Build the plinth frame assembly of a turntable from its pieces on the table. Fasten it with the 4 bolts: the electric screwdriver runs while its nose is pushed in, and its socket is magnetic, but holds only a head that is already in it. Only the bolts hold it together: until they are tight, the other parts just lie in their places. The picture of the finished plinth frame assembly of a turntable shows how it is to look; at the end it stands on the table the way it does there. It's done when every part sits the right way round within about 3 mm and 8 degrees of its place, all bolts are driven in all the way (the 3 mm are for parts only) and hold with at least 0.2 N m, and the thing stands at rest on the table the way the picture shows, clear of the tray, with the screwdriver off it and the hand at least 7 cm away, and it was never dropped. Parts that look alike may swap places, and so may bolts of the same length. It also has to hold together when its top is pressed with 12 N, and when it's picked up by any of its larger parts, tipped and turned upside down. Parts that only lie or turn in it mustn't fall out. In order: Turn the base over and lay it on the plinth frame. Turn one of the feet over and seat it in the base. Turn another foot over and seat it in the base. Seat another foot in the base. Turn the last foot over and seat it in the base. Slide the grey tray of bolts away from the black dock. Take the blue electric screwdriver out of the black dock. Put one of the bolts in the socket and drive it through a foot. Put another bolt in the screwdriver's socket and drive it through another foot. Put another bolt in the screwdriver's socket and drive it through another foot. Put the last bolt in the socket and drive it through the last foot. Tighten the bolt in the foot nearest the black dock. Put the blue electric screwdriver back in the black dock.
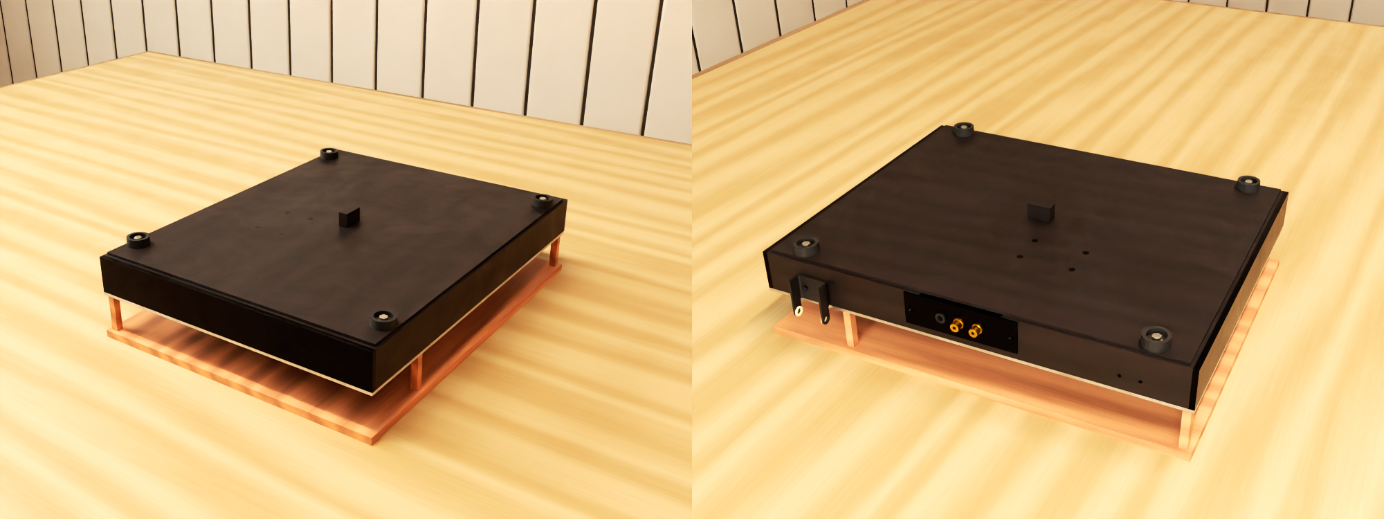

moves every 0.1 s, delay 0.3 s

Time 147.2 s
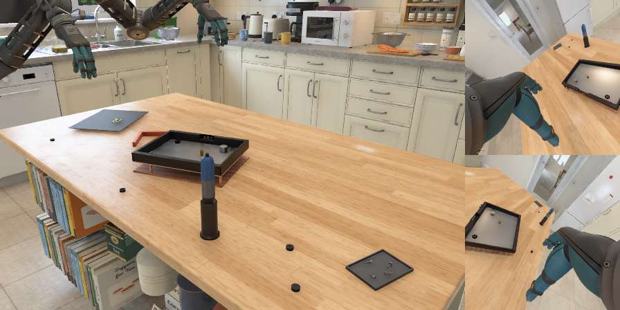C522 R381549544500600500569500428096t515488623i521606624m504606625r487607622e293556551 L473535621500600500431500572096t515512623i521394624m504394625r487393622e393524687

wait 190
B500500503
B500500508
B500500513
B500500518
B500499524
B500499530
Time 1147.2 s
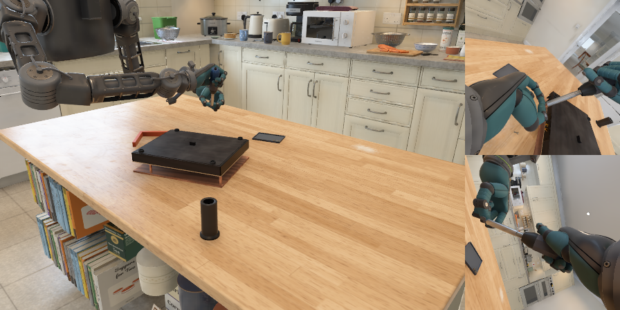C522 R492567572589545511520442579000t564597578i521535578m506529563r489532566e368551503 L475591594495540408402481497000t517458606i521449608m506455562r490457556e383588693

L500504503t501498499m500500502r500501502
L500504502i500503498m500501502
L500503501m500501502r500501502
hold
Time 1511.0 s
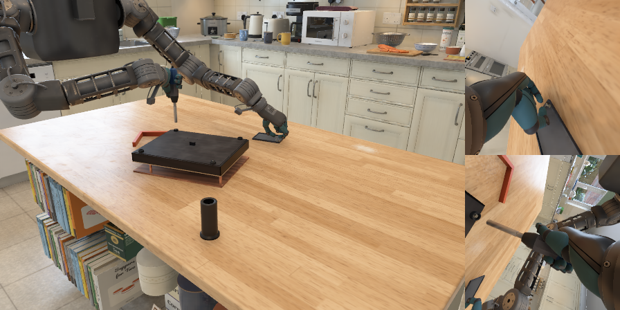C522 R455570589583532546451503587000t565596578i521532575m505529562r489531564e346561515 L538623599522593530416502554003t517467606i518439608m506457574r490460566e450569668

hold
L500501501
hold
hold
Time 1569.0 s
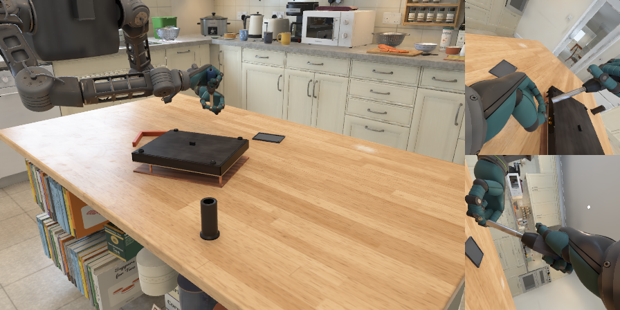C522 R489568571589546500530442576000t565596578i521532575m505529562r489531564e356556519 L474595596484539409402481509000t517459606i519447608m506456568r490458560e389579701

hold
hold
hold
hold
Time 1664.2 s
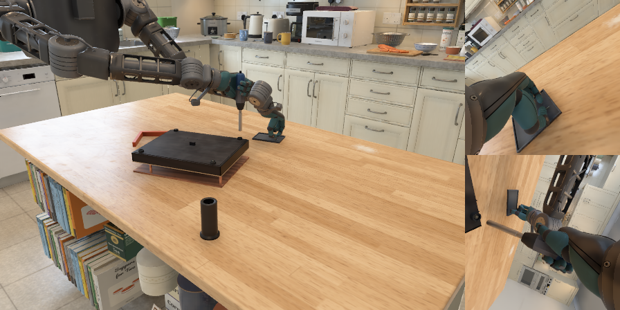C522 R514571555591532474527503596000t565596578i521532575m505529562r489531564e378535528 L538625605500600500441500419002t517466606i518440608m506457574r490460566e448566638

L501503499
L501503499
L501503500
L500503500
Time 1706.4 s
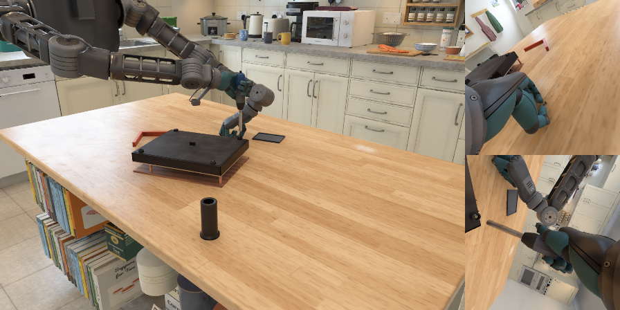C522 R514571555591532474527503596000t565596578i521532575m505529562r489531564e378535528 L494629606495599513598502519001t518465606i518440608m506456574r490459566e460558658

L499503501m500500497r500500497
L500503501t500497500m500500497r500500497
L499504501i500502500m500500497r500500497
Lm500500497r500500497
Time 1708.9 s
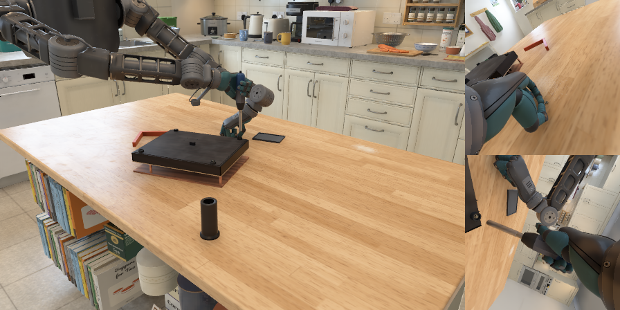C522 R514571555591532474527503596000t565596578i521532575m505529562r489531564e378535528 L494629606496599514598502519000t518459605i520446606m507455563r489457556e458560657

Lt501494497
hold
hold
L500500499
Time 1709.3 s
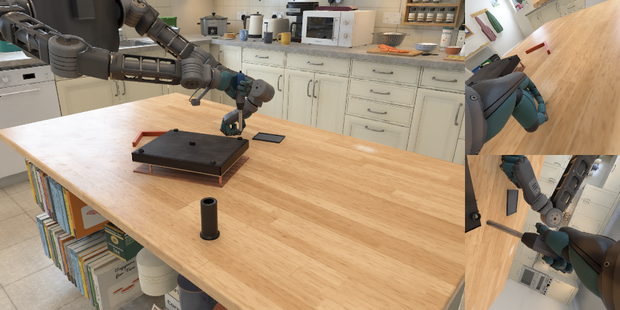C522 R514571555591532474527503596000t565596578i521532575m505529562r489531564e378535528 L494624605496599514598502519000t518460605i519447607m507455563r489457556e459560659

hold
hold
hold
hold
hold
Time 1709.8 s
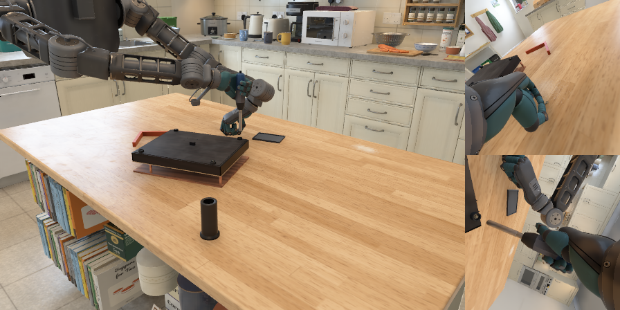C522 R514571555591532474527503596000t565596578i521532575m505529562r489531564e378535528 L494624605496599514598502519000t518459605i519447607m507455563r489457556e459560659

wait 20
Lt501494496
hold
hold
hold
hold
Li501504498
hold
hold
hold
hold
hold
hold
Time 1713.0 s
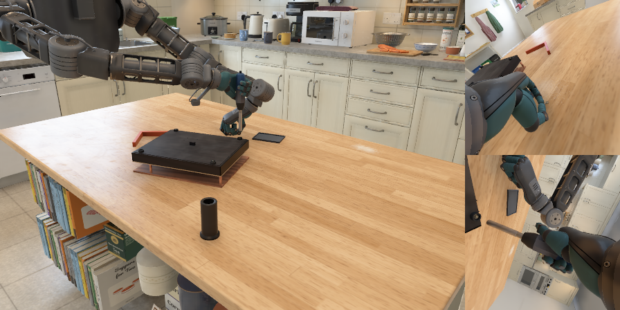C522 R514571555591532474527503596000t565596578i521532575m505529562r489531564e378535528 L494624605496599514598502519000t518459605i519447607m507455563r489457556e459560659

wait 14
R498497500502500501500 L500499500500499500500
R496494501504500501500 L500497499500497502500
R491490502508500501500 L499494499500493504500
R486487504511500501500 L499491499500490505500e504495504
R482486505515501501500 L499490500501487507500
R479487507518500501500 L499489500501484508500
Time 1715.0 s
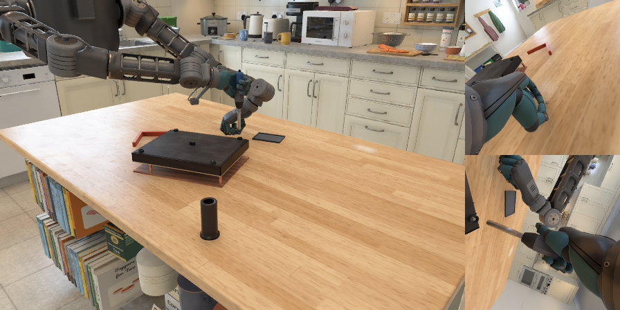C522 R513570555591533474527500596000t565596578i521532575m505529562r489531564e378534527 L494624606495599514598502521000t518459605i519447607m507455563r489457556e459560659

R477491508520500501500 L497490499501483509500
R476493508520500502500 L496492500501483509500
R476495511520500502500 L497494499501483509500
R477495512520500501500 L498495499501483509500
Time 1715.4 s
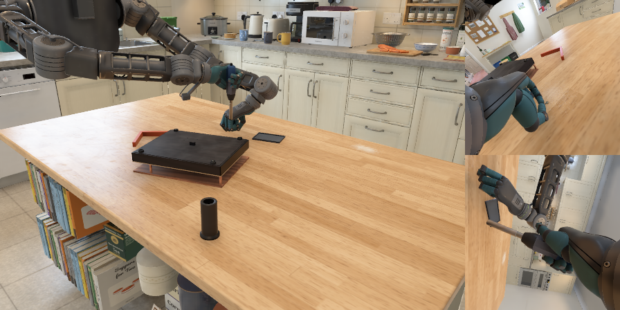C522 R505564558590539483528479594000t565596578i521532575m505529562r489531564e372534519 L493619605481598512591512541000t518459605i519447607m507455563r489457556e460558660

R478499514518500501500 L498496499501483509500
R480502514515501501500 L497496500502483509500
R485506515512500501500 L498496500502482509500
R491510514508500501500 L498495500501482509500
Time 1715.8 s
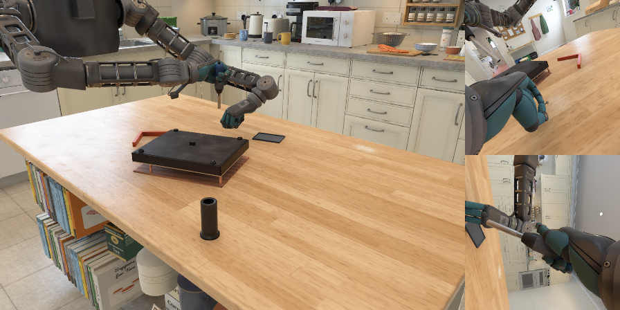C522 R496563562589544493528457586000t565596578i521532575m505529562r489531564e363542514 L491617604468595508578521559000t518459605i519447607m507455563r489457556e458560663

R496511513 L498496500501483509500e493506517
R498509510501500500500 L498496500501483509500
R500505505 L498496499501483509500
R500502501 L497495500500483509500
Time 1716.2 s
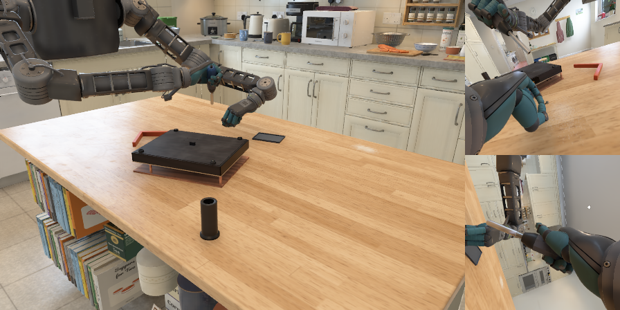C522 R490566569589546500530443576000t565596578i521532575m505529562r489531564e358550515 L489614604454589499555529578000t518459605i519447607m507455563r489457556e456563668

L496496501501482509500
L496496501501482509500
L496496500501483509500
L496496500501483509500
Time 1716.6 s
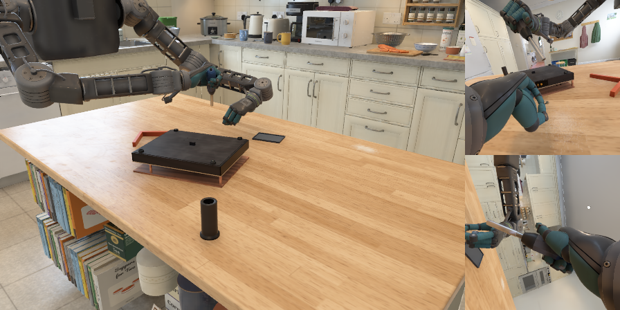C522 R489568571589546500529442576000t565596578i521532575m505529562r489531564e357553517 L488613603446583490534533588000t518459605i519447607m507455563r489457556e452566674

L496497500501483509500
L496497501501483509500
L496497501501482509500
L496496500501482509500
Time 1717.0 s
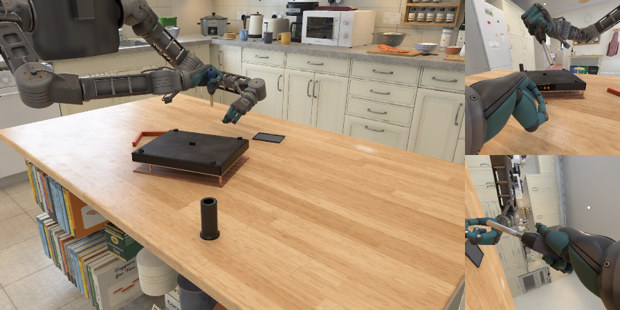C522 R489568571589546500529442576000t565596578i521532575m505529562r489531564e357553517 L486610603439575476504534594000t518459605i519447607m507455563r489457556e446569682

L495497500501483509500
L495496500501483509500
L494496500501483508500
L494495500501483508500e477501519
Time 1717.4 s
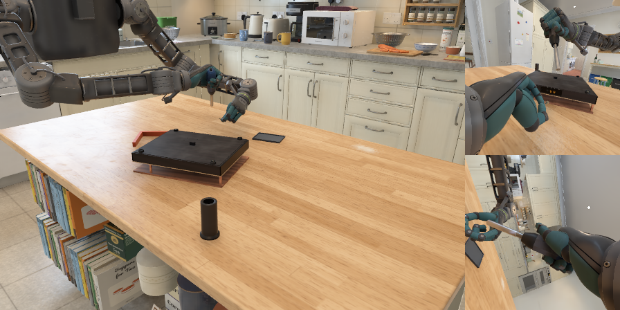C522 R489568571589546501529442576000t565596578i521532575m505529562r489531564e357553517 L484609603438568461477531592000t518459605i519447607m507455563r489457556e438572690

L494496500501482509500
L495495500501482509500
L495496499501483509500
L495495499500483509500i500503499
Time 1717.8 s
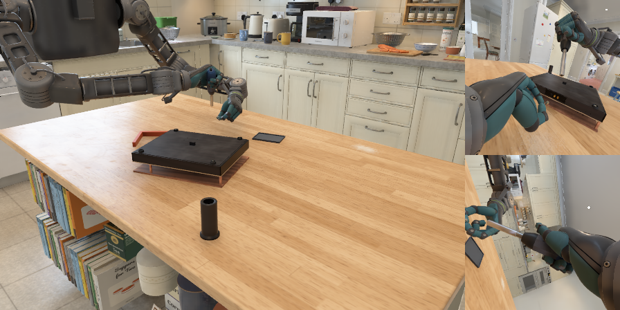C522 R489568571589546500529442576000t565596578i521532575m505529562r489531564e357553517 L482607602441562448452525584000t518459605i519447607m507455563r489457556e429573697

L495496499500483509500
L495495501501483509500
L495495501501483509500t502492496i501504499
L495495501501482509500e485491518
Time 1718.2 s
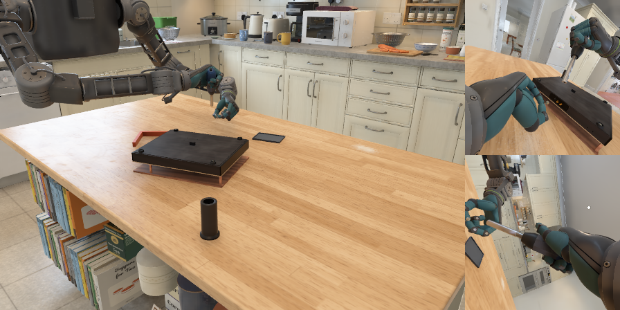C522 R489568571589546500529442576000t565596578i521532575m505529562r489531564e357553517 L480604602448555435430516569000t518459605i519447607m507455563r489457556e419573704

L495496500501482509500i501505498
L495496500502483509500t500495498i501506497
L494496499501483509500
L502501500499505497500e502504495
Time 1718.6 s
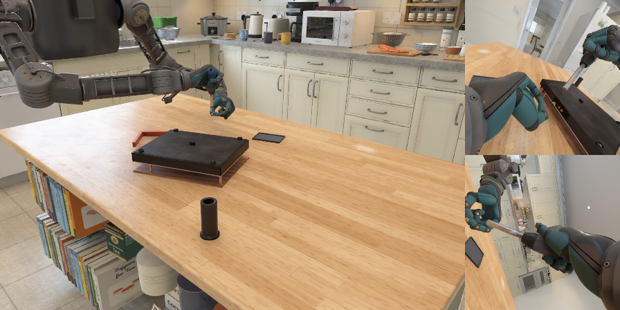C522 R489568571589546500529442576000t565596578i521532575m505529562r489531564e357553517 L478602601459550424414505550000t519457605i520447607m507455563r489457556e412571710

Li501506496
hold
hold
hold
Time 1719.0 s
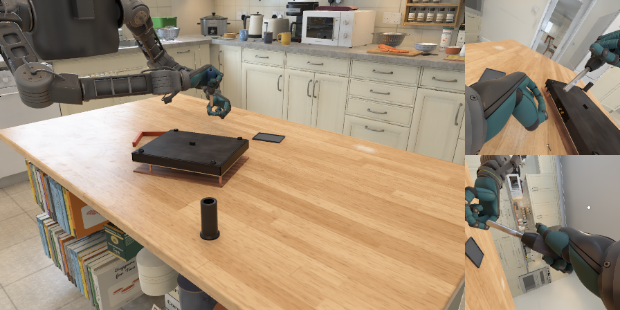C522 R489568571589546500529442576000t565596578i521532575m505529562r489530564e357553517 L477602601465549420408499539000t519457605i520448608m507455563r489457556e409569714

hold
hold
hold
hold
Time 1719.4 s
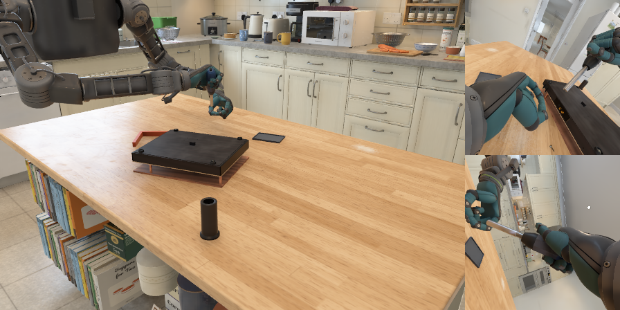C522 R489568571589546500529442576000t565596578i521532575m505529562r489530564e357553517 L478602602461550422411503546000t519457605i521448607m507455563r489457556e410570712

hold
hold
hold
hold
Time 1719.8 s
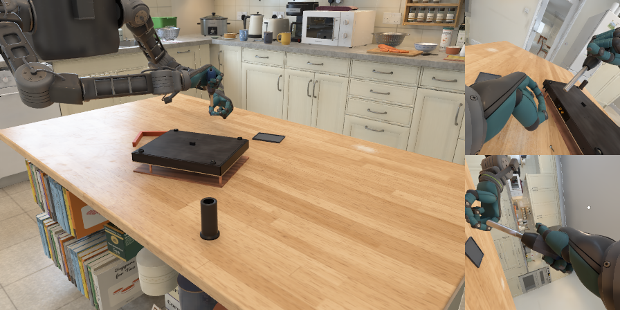C522 R489568571589546500529442576000t565596578i521532575m505529562r489530564e357553517 L478602602461549422411503546000t519457605i521448607m507455563r489457556e410570712

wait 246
R500498500 L500500499500501499500t500491495i500509494m500500501r500500501
R500494500 L500500499501502498500t501486491i501514491
R498490497 L499501498503504496500t501489493i501511493m500500499r500499500
R495486492498500501500 L498503497505506494500t502487491i501514491m500500499
R489484484497501501500 L496505497506508492500t502488492i502513492m499500500r501500500
R483483475495501501500 L495506496507510490500t502494495i502507495m500502503r501502504
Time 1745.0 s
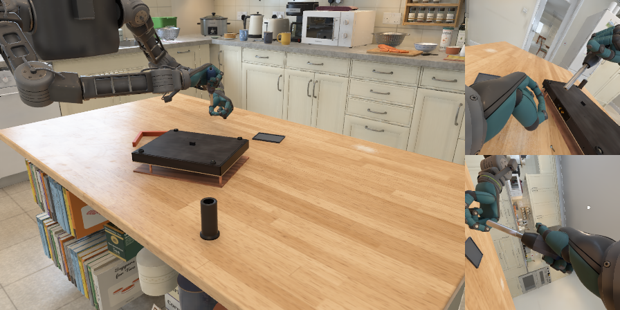C522 R489566571589545500529442576000t565596578i521532575m505529562r489530564e357552517 L478602601461551423412504548000t518457606i520448607m507455563r489457556e411570712

R476487467493501501500 L495506495508512488500t501502499i500498499m500501509r500501505
R471488461492502501500 L495506495509512487500t499506500i498495500m500499508r500503507
R469490457491502501500 L495506496509512488500t499506501i497494501m500499507r500502507
R469492455491502501500 L494506496508512488500m500500504
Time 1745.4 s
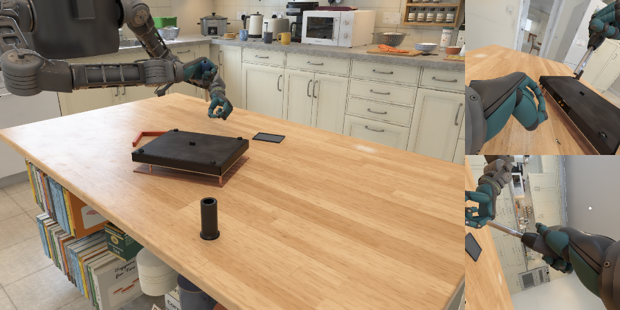C522 R484560564589546497530447579000t565596578i521532575m505529562r489530564e355543508 L476605600459562433420510559000t518458606i522449607m506456565r490458558e415568713

R470494455491502501500 L494506495508512488500i499498500
R471494456490502501500 L494506494509512488500
R470493457490502501500 L494506494509512488500t500502500i499498500
R468494457491502501500 L495506495508512488500
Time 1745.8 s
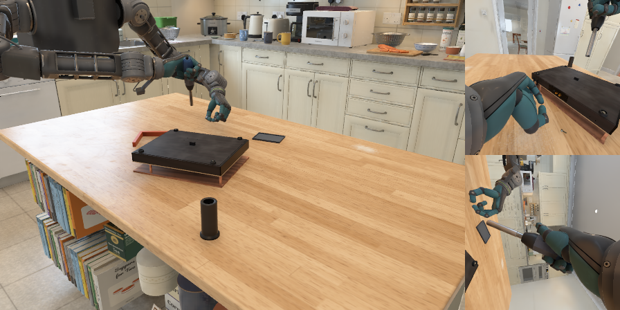C522 R471557546588545488533457584000t565596578i521532575m505529562r489530564e342531496 L474608599461576448433515573000t517463606i519443608m506456573r490460566e421566712

R467495456491502501500 L494506495508511488500
R467495456490502501500 L494506495508511488500
R467495456490502501500 L493506495509512488500
R467496456491502501500e459500500 L493507495509512488500
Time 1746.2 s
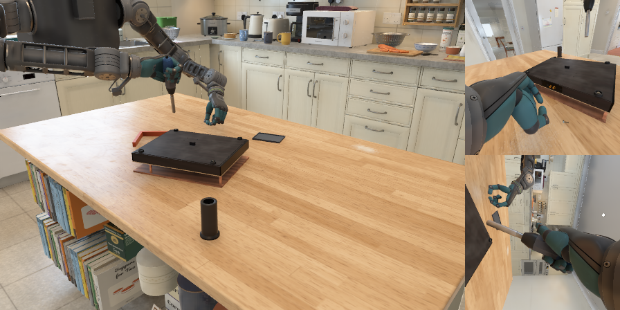C522 R458555528588544480536469588000t565596578i521532575m505529562r489530564e326523490 L472611598468588464449516585001t517465606i518441608m506456574r490460566e428564711

R468497456491503501500 L492507495509512488500
R469497455490503501500 L492507495508512488500
R470495455490502501500 L493507495508511488500
R470497456490502501500 L494509495508511489500
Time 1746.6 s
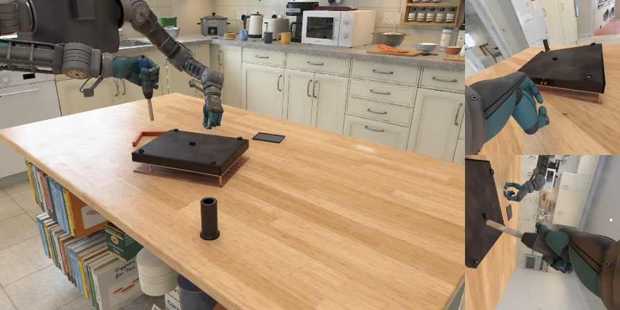C522 R445553510587541471538482591000t565596578i521532575m505529562r489530564e309521488 L469614596479596480466512593001t517465606i518441608m506456574r490460566e433562709

R471497459491502501500 L494510496507510490500
R474497463492502500500 L495511497505508492500
R479497469494502500500 L496510498504505495500
R485499478495502501500 L499508498503503497500
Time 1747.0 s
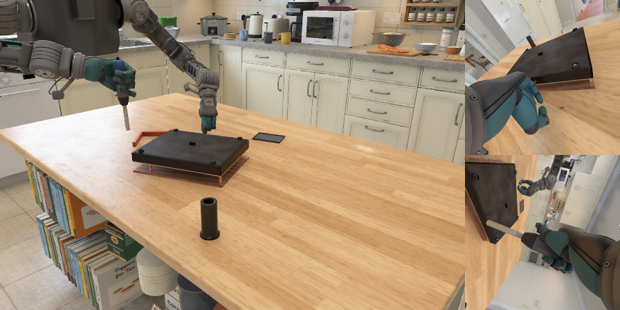C522 R434551494586537464541494591000t565596578i521532575m505529562r489530564e295521490 L467617595492599492481506598001t517465606i518441608m506456574r490460566e436563706

R491499487497501501500 L501505499
R496499494 L501503500
hold
hold
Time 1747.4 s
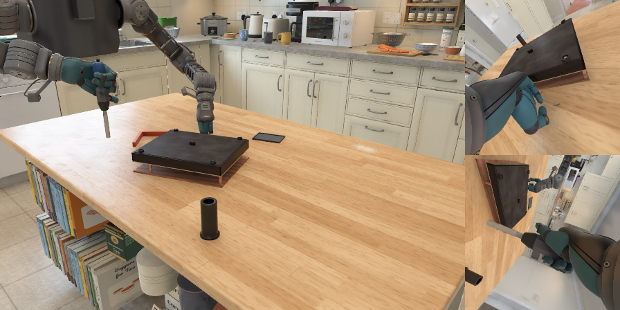C522 R424550480584533458544503590000t565596578i521532575m505529562r489530564e287521492 L466621594500600499490501600001t517465606i518441608m506456574r490460566e437564704

hold
L500500499
hold
hold
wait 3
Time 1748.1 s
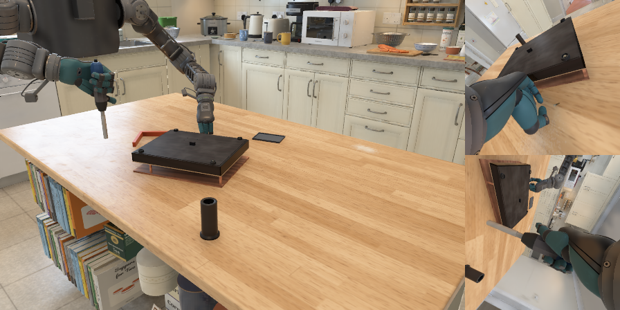C522 R424550479584533458544504590000t565596578i521532575m505529562r489530564e286520492 L466622594500600499490501600001t517465606i518441608m506456574r490460566e437564703

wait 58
L499500500
hold
L498501500
L497503500
L495504499
L495504499
L496503499499500500500
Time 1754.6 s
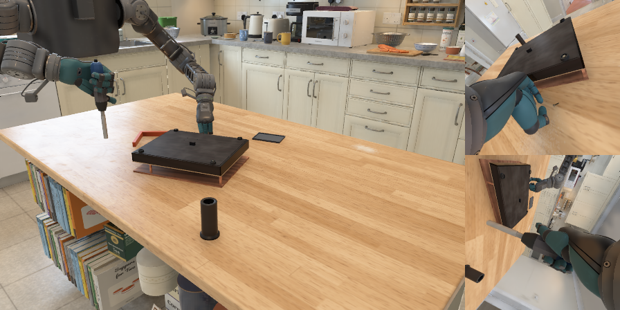C522 R424550479584533458544504590000t565596578i521532575m505529562r489530564e286520492 L466622594500600499490501600001t517465606i518441608m506456574r490460566e437564704

L496503500
L496503500
L496504500
L496504499
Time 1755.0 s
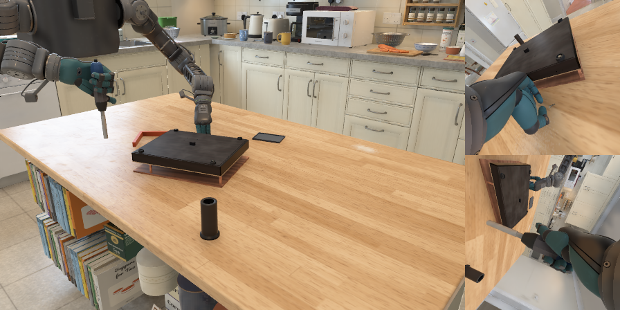C522 R424550479584533458544504590000t565596578i521532575m505529562r489530564e286520492 L464624594500600498490502599001t517465606i518441608m506456574r490460566e436565704

L496504499
L495504498
L495504498
L497504499
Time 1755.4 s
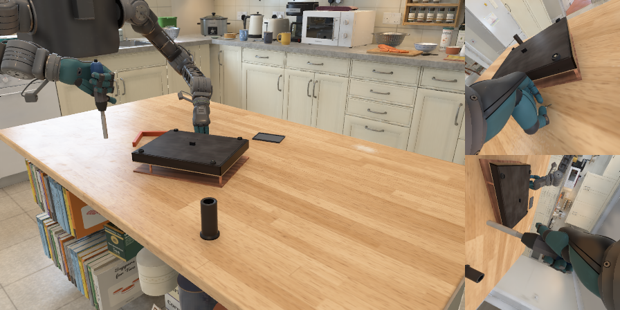C522 R424550479584533458544504590000t565596578i521532575m505529562r489530564e286520492 L462625594500600498490502599001t517465606i518441608m506456574r490460566e435566704

L498504499
L500503499
L500503499
L500503500
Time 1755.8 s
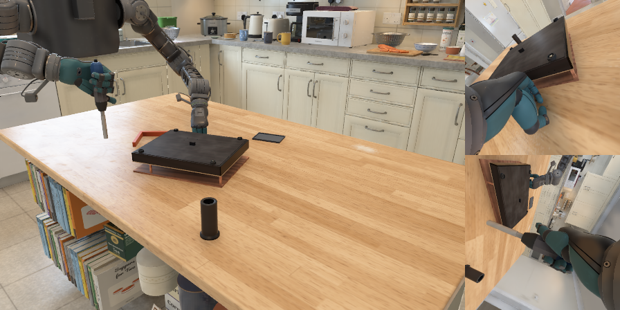C522 R424550479584533458544504590000t565596578i521532575m505529562r489530564e286520492 L461627593500600498490502599001t517465606i518441608m506456574r490460566e434567703

L499503501
L500503501
L500503500
L500500500
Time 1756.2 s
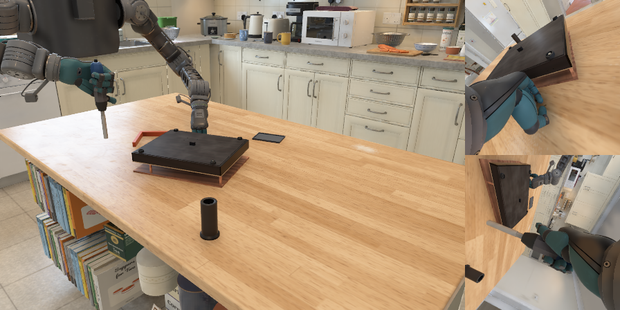C522 R424550479584533458544504590000t565596578i521532575m505529562r489530564e286520492 L460628593500600498490502599001t517465606i518441608m506456574r490460566e433567703

hold
Li500499501
hold
hold
hold
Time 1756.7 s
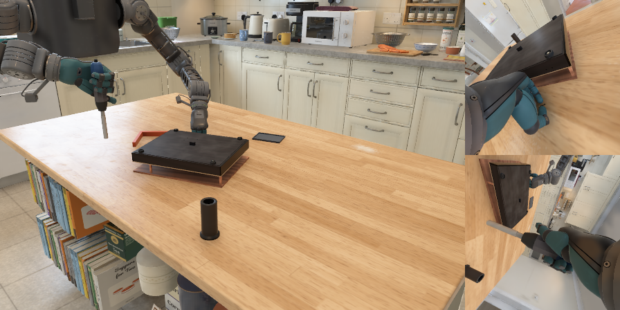C522 R424550479584533458544504590000t565596578i521532575m505529562r489530564e286520492 L460629594500600498490502599002t517466606i518441608m506456574r490460566e433567703

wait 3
Li499499500
L500501499
L500502499
L500504500t500499500i500501500
L500504500t501496499i501503499m500500499r500500498
L500505500t501494498i501505498m500500497r500500497
Lt501494498i501506498r500500497
Li500504499m500500497r500500497
L499504502t500500501i500501501m500500497r500500497
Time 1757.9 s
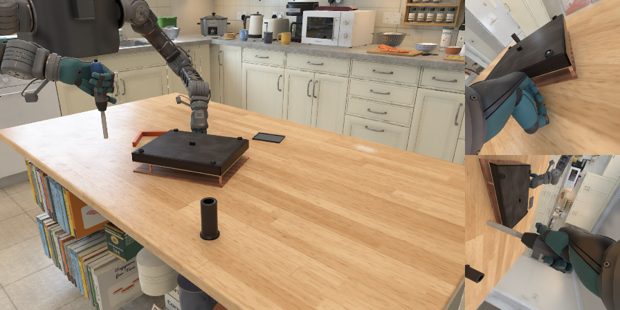C522 R424550479584533458544504590000t565596578i521532575m505529562r489530564e286520492 L460629593500600498490502599000t518463605i519442606m506456573r490460565e433567703

Lt500502501i500499501m500500497r500500497
L500505502i499498502m500500497
L499506502t499502501i499499502r500499499
Lt499502502m500500501r500499501
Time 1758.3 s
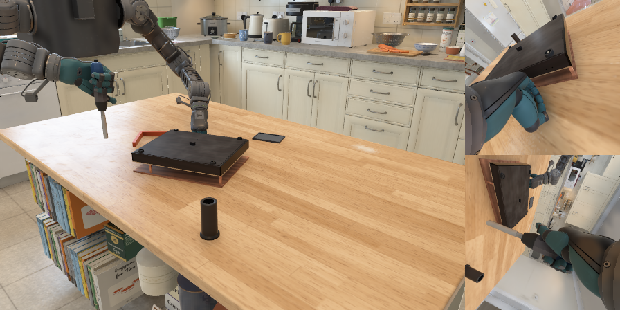C522 R424550479584533458544504590000t565596578i521532575m505529562r489530564e286520492 L461629593500600498490502599000t518460604i519446605m507456569r490460561e433567703

Lt500500501i500500502
Lt500499501m499500500r500499500
Lt500497500i500502501m500500498r500499498
L499505503t500496499i500503500m500500497r500499497
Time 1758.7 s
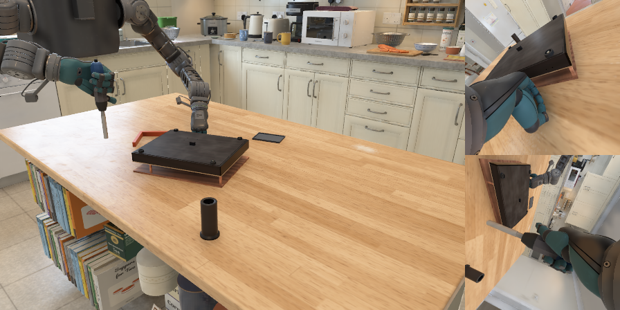C522 R424550479584533458544504590000t565596578i521532575m505529562r489530564e286520492 L461629593500600497490503599000t518460604i519446605m507456567r490459560e433567703

Li500504499m500500497
Lr500499498
Lt500499500i500502500m500499499
Li500501501m500500501r500500501
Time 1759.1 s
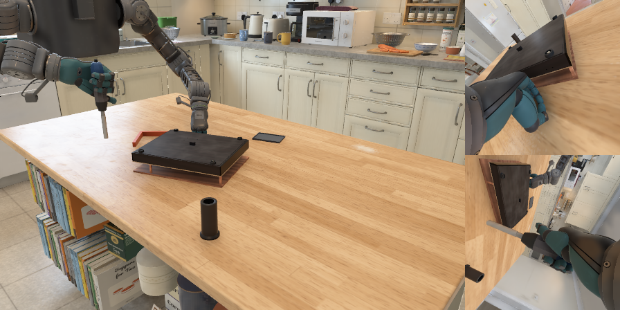C522 R424550479584533458544504590000t565596578i521532575m505529562r489530564e286520492 L460629593500600497490503599000t518459604i519446605m506456566r490458558e433567703

Lm500500502r500501502
hold
Lm500500502r500501501
Le515488502
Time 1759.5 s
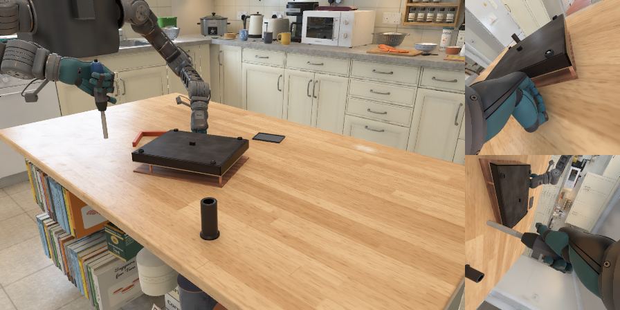C522 R424550479584533458544504590000t565596578i521532575m505529562r489530564e286520492 L461629593500600497490503599000t518459604i519446605m506456565r490457558e433567703

Lr500500501
hold
L499505502i500502500
L499502503
L499499503
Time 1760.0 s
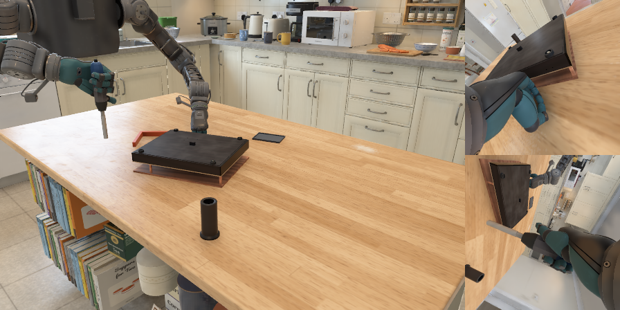C522 R424550479584533457544504590000t565596578i521532575m505529562r489530564e286520492 L461629593500600497490503599000t518459604i519446606m506456567r490458559e437564704

L499495502
L500492500t500498499i500503499
L501488499t500497499m500500499r500500499
L501489499t500496498i501504498
